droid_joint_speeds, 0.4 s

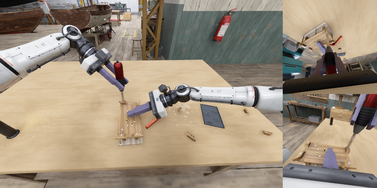R joints 84 39 -107 97 -28 31 -83, 445 41 847, -4 89 -46, 100 5 1, 0. L joints 91 32 -83 65 -47 86 105, 520 67 970, -24 -68 -69, 94 -34 0, 36. Torso joints 277. Base. Camera 151 -3 1252, 73 -2 -68, -3 -100 0

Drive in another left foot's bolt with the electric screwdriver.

[0.00, 0.00, 0.00, 0.00, 0.00, 0.00, 0.00, 1.00, 0.00, 0.00, 0.00, 0.00, 0.00, 0.00, 0.00, 0.99, 0.000, 0.000, 0.000, 0.000]
